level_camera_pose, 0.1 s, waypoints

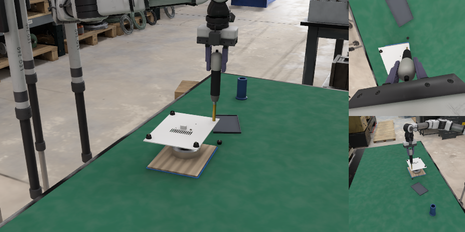R 121 398 1265, 0 100 1, 95 1 -30, 34. Base. Camera 670, 0 40 92, 100 1 0
R530600566500600501595501470034 B500500500

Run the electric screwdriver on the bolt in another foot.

R531599566500600499595500470000 B500501500
